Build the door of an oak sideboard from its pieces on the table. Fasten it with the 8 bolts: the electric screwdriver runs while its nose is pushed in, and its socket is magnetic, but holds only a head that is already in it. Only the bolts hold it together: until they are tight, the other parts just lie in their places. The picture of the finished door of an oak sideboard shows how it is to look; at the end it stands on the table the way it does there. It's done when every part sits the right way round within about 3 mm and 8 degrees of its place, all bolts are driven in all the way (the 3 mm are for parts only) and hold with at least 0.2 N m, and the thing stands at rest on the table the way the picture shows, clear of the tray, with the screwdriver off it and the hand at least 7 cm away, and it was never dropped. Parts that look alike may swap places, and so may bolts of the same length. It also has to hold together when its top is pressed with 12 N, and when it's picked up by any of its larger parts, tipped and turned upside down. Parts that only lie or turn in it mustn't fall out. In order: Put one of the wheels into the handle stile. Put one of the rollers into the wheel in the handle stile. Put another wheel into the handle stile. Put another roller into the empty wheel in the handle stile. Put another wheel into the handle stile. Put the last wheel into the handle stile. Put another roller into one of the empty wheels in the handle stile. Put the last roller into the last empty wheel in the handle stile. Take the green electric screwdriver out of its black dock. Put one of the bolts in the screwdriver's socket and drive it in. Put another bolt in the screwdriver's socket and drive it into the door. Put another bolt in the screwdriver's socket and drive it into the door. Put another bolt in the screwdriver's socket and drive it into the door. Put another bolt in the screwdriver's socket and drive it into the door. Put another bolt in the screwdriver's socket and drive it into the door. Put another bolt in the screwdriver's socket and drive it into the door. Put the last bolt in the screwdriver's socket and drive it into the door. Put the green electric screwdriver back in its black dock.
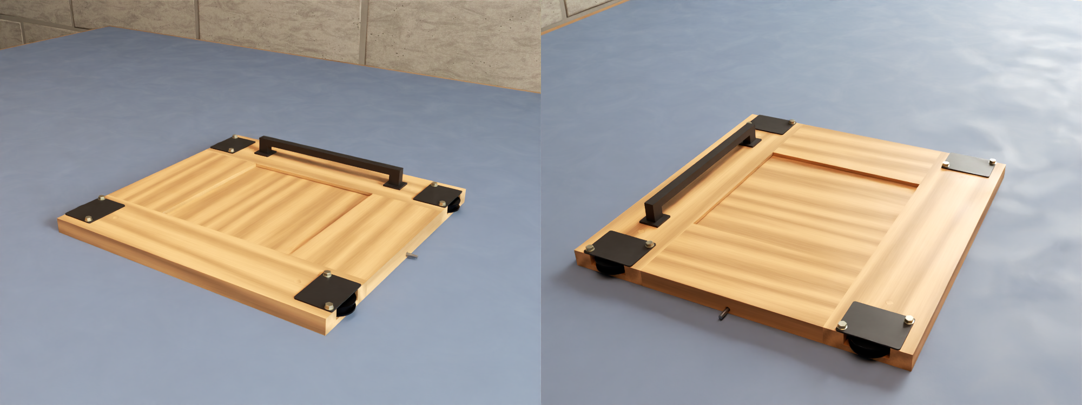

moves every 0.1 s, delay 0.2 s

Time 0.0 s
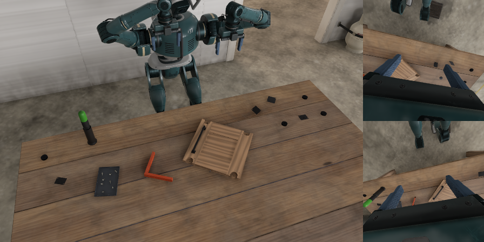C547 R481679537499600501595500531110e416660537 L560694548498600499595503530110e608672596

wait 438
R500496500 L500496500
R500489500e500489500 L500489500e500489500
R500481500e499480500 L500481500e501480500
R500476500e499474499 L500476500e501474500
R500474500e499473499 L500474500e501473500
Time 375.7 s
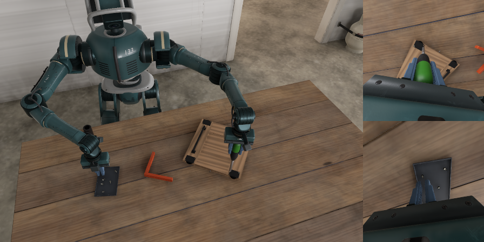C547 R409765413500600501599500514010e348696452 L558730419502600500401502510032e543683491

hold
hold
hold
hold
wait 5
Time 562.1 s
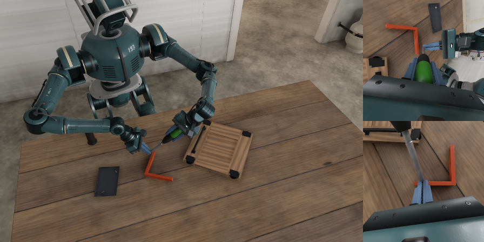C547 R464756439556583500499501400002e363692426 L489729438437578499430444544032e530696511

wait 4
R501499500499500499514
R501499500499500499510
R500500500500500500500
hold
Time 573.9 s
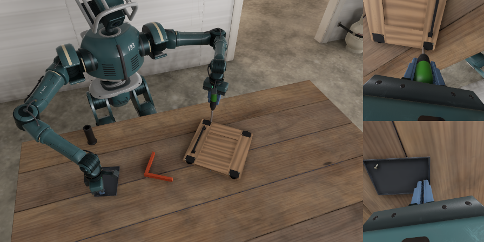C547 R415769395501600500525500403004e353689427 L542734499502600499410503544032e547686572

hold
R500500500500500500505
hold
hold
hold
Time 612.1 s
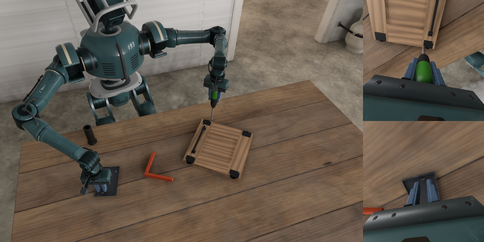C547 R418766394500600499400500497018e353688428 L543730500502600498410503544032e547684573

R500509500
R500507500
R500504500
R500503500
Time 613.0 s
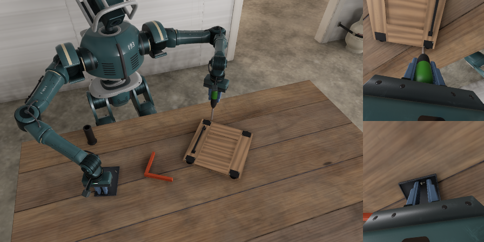C547 R417771394500600499400500497018e354690428 L543730500502600498410503544032e547684573

hold
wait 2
R500500501500500500497
R500500503
R500500504
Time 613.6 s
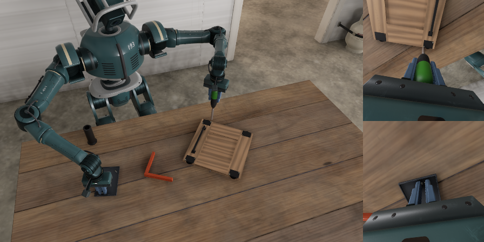C547 R417771394500600499400500497011e354690428 L543730500502600498410503544032e547684573

R500500505
R500500506
R500500505
R500500504
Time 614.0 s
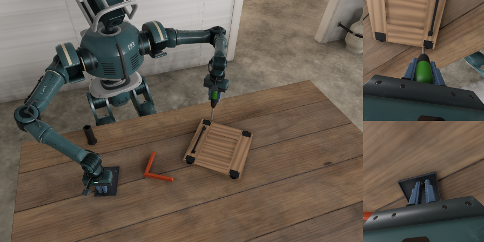C547 R418771396500600499400500497011e354690428 L543730500502600498410503544032e547684573

hold
hold
R500500500500500500507
hold
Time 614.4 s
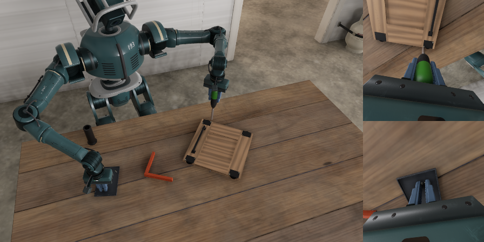C547 R418771397500600499400500497011e353690428 L543730500502600498410503544032e547684573

hold
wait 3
R500499500
R500497500
R500495499500499500500
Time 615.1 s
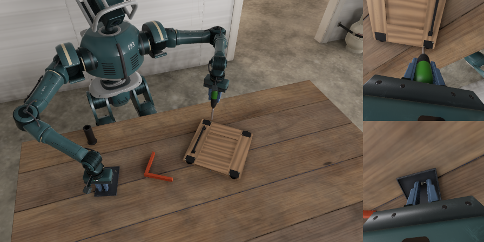C547 R418771397500600499400500497018e353690428 L543730500502600498410503544032e547684573

R500493499500497500500
R499493500500494500492
R499495500501490500500
R499498500501486500500
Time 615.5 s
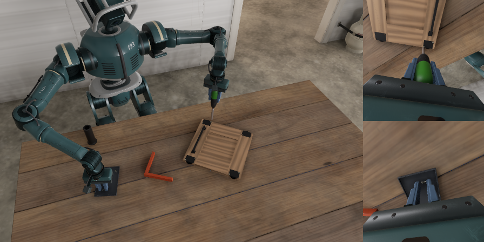C547 R418769397500600499400500495018e353689428 L543730500502600498410503544032e547684573

R500499499500483500500
R500499499499483500500
R499499500500483500500
R499499500500482500500
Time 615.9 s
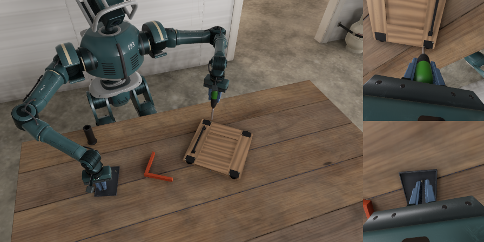C547 R417767397501600500403500475009e352688428 L543730500502600498410503544032e547684573

R499499500500482500500
R499499500500481500500
R499499500500481500500
R499499500500482500500
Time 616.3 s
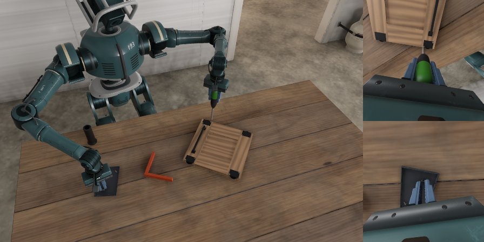C547 R417767398501600500414500450009e352688428 L543730500502600498410503544032e547684573

R499499500500482500500
R499499500500481500500
R499498500500481500500e500496500
R499498499500482500500
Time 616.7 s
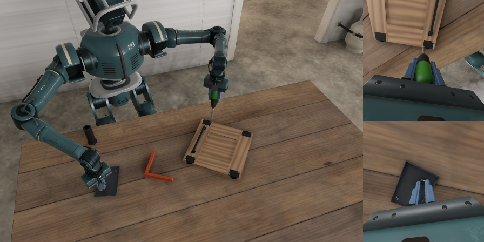C547 R416766398501600500432501427009e351688428 L543730500502600498410503544032e547684573

R499499499500482500500
R499499499500481500500
R498498500500482500500
R498498500500482500500
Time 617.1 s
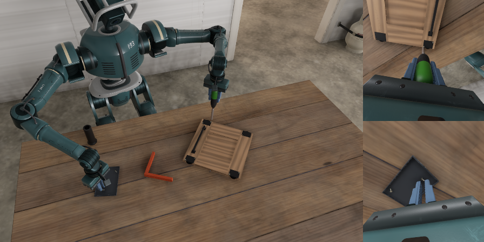C547 R415766398501600500455501411009e351687428 L543730500502600498410503544032e547683574

R499499500500483500500
R500499499500484500500
R499499500500484500500
R499500500500487500500
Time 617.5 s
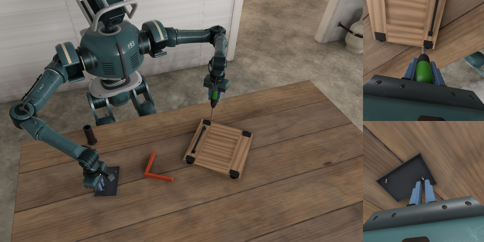C547 R414765398501600501481501402009e351687428 L543730500502600498410503544032e547683574

R499500500500491500500
R500500500500495500500
R500500500500498500500
hold
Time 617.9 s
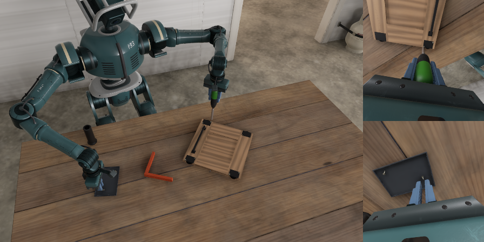C547 R414765398501600501502501400009e351687428 L543730500502600498410503544032e547683574

hold
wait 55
R500502500
R499504500
R499506500500501500500
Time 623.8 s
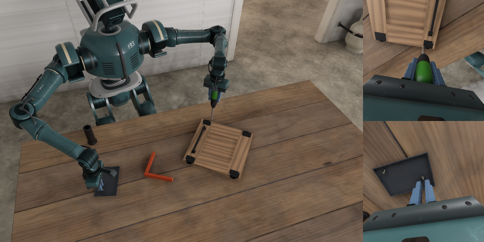C547 R414765398501600501503501400009e351687428 L543730500502600498410503544032e547683574

R499509500
R499510501500501500500
R500508500
R500505499
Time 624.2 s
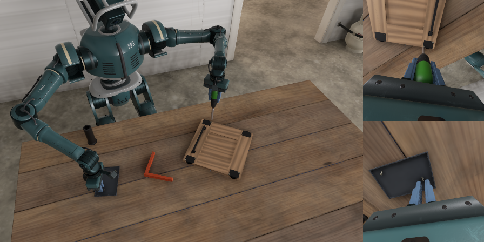C547 R413768398500600501502501400009e351688428 L543730500502600498410503544032e547683574

R500504500
R500503500
R500502500
hold
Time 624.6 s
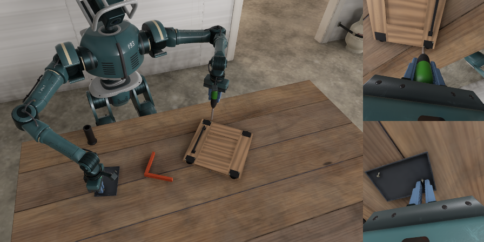C547 R413771398501600501501501400009e352689428 L543730500502600498410503544032e547683574

hold
R500501500500500500491
hold
hold
hold
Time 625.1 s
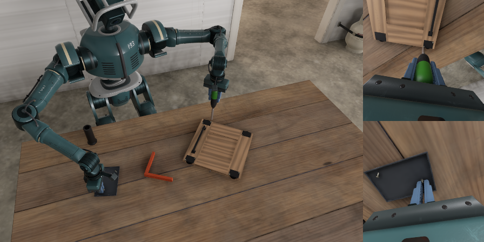C547 R413771397501600500501500400003e352690428 L543730500502600498410503544032e547683574

hold
hold
hold
hold
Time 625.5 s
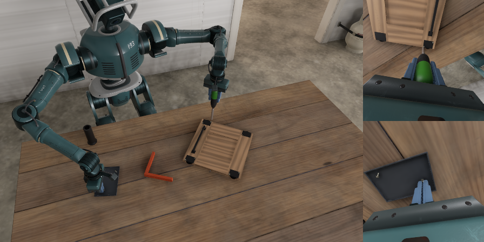C547 R413771397501600500501500400002e352690428 L543730500502600498410503544032e547683574

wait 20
R500500501 L499497499500501501500
R500498501 L497493497499501502500
R501493501 L492487491498501504500
R504487502501499498500 L487481485497503506500
R509482506502497496500 L481478477495504508500
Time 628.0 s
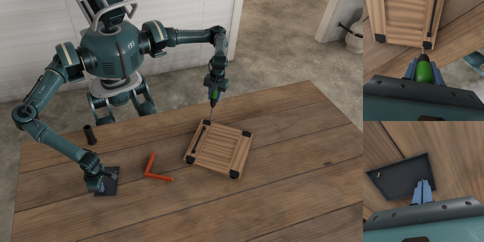C547 R414770398500600501501501400002e352690428 L542729499500600497411501545032e547683573

R516479510503495494500 L474479471493504510500
R526478515504493492500e503492498 L470483466492505511500
R533481519504491491500 L468488463492505511500
R538483522504490490500 L467492461492505511500
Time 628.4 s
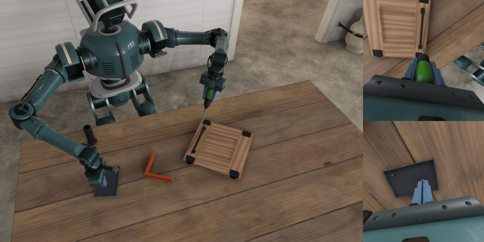C547 R419762401508600504507504400002e350687428 L532720488486598489414494550032e548683566

R541485523505491489500 L466496461492505511500
R542489524504491488500 L466499462491505511500
R540491525504491488500 L466502463491505511500
R538492525503491488500 L467505465491504511500e495510478
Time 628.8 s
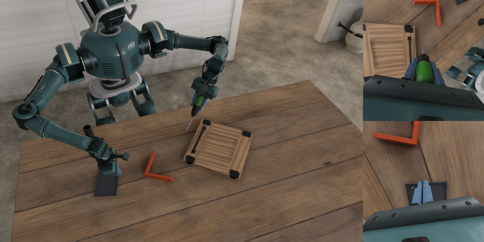C547 R436755411522597513522508403002e355686427 L517718470469593480420486558032e548686552

R538494524503491487500 L468508466491504510500
R537497524503491487500 L472511469492504509500
R538500524502492488500 L476514474493503508500
R536503523501493488500 L482514481494502506500
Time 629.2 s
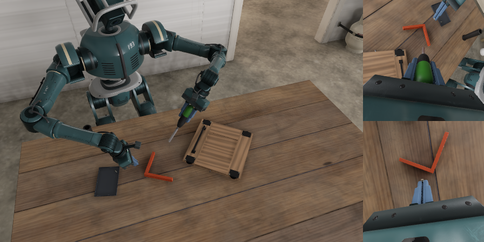C547 R452752422537590522537507407002e361690426 L503721454453583471427482566032e545691541

R531506519501493489500 L488511489496501503500
R523507513501495492500e513509501 L493507495498500502500
R514506508501497495500 L498503499499500501500
R507504504500498497500
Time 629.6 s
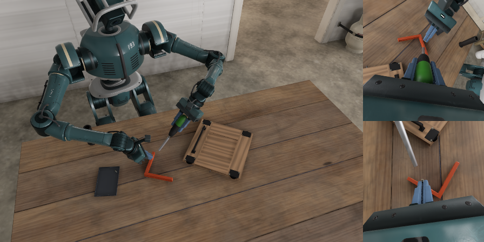C547 R467754431548583528548502412002e368696427 L495726447446577467430481569032e543697536

R502502502
hold
hold
hold
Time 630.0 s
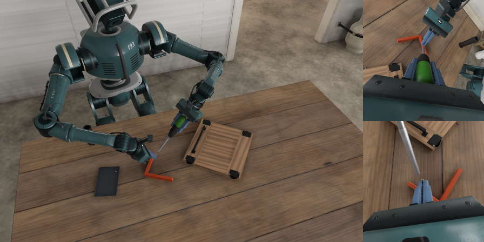C547 R470756432551581530550500413002e371698427 L495727447446577466430481569032e542698536

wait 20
L499500499
L498500498
L497500496
L496500495
L495501495
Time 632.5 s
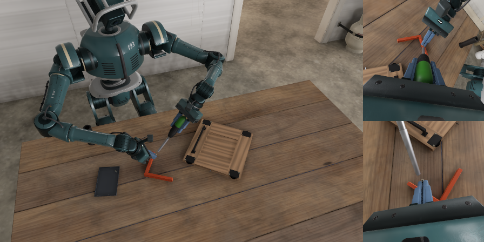C547 R470756432551581530550500413002e370697427 L495727446446577466430481569032e542698535

L496501495
R500499500 L497501497
L498501498
L498502499
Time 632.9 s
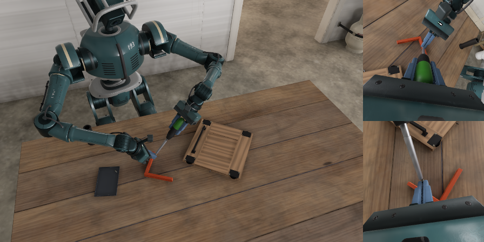C547 R470755432551581530550500413002e370697427 L493728444446577466430481569032e541698533

L498503500
hold
L499502500
hold
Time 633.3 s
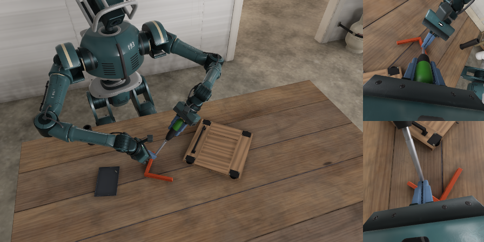C547 R469756432550581530550501413002e370697427 L492729444446577466430481569032e541699533

hold
hold
hold
hold
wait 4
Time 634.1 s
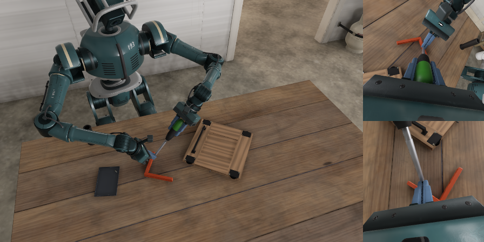C547 R469756432550581529550501413002e371697427 L492729444446577466430481569032e541699533

L500501500
L501501500499501500500
L501501500498503499500
hold
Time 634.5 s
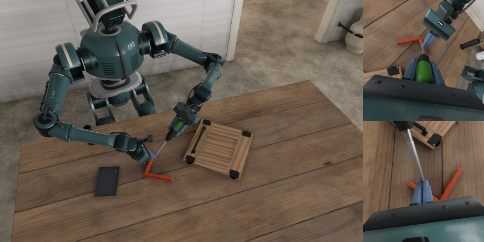C547 R469756432550581530550501413002e371697427 L492729444446577466430481569032e541699533

L500500499503497501500
L500500499504494502500
L500500500501498500500
L499500500498502498500
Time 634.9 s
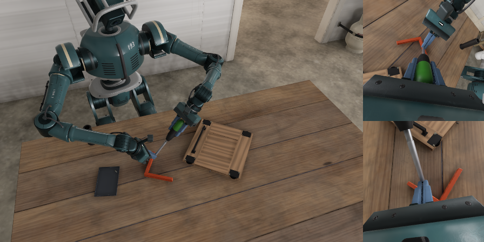C547 R470756432550581530550501413002e371697427 L493729443445576466430479568032e541699533

hold
hold
hold
hold
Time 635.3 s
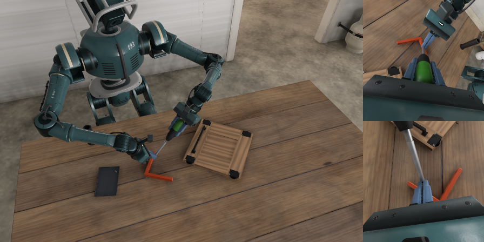C547 R470756432550581529550500413002e371697427 L493729444446577466430481569032e541699533

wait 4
R500500500500500499514
R500500500500500499510
hold
hold
hold
